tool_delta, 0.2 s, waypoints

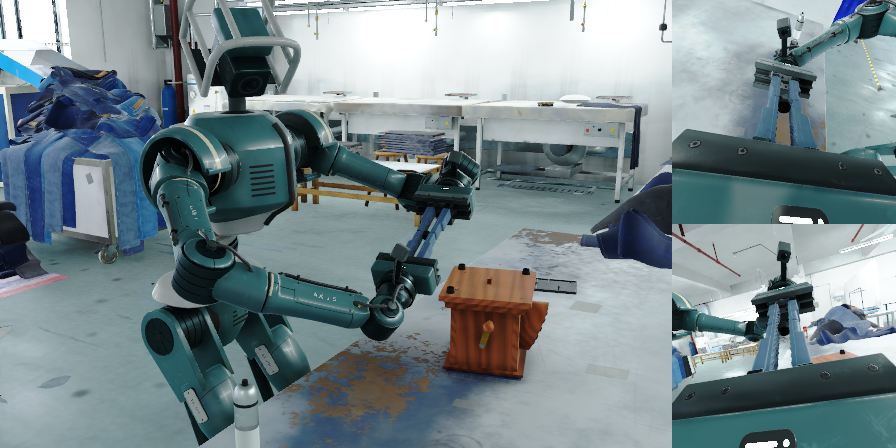R 157 341 1257, 43 -42 80, 88 0 -48, 15. L 168 331 1277, -43 42 -80, -88 0 47, 16. Base. Camera 623, 0 24 97, 100 2 0

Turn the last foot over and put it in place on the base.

R500500500501500500497 L500500500500500500498 B500500500
